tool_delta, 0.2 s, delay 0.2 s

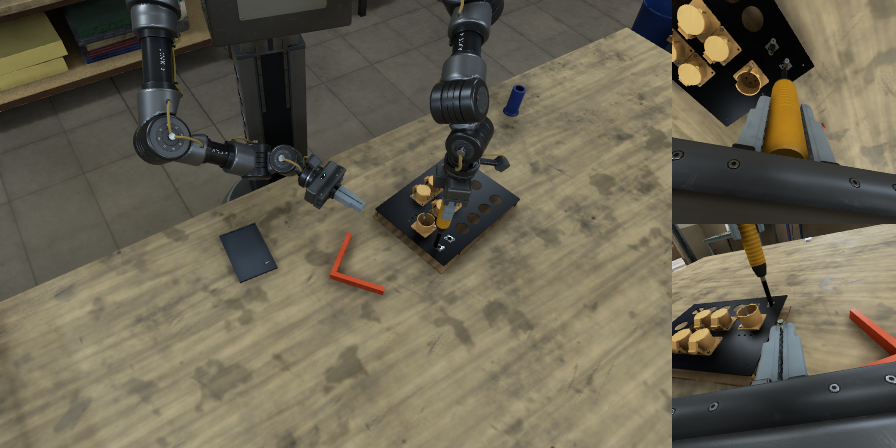R 80 942 763, 85 19 -50, -51 0 -86, 2. L 265 861 694, 0 100 0, -12 0 -99, 30. Base. Camera 1047, 2 80 60, 100 -3 0

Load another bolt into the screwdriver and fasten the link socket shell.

R499499502500501500499 L500500504500500500470 B500500500
